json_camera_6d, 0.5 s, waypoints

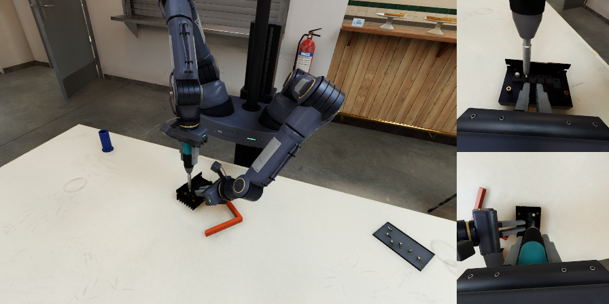R -128 22 815, -7 83 56, -87 -33 38, 33. L -98 139 881, -70 15 70, 59 -43 68, 11. Base. Camera 1420, 6 -82 -57
{"right": {"position": [-0.128, 0.022, 0.815], "rotation": [-0.494, 0.457, -0.740, -0.867, -0.326, 0.377], "gripper": 0.033}, "left": {"position": [-0.098, 0.139, 0.881], "rotation": [-0.404, -0.891, -0.208, 0.594, -0.429, 0.680], "gripper": 0.011}, "base": [0.000, 0.000, 0.000]}

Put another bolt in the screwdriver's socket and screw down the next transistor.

{"right": {"position": [-0.129, 0.021, 0.816], "rotation": [-0.494, 0.457, -0.740, -0.867, -0.326, 0.377], "gripper": 0.000}, "left": {"position": [-0.098, 0.139, 0.881], "rotation": [-0.404, -0.891, -0.208, 0.594, -0.429, 0.680], "gripper": 0.011}, "base": [0.000, 0.000, 0.000]}
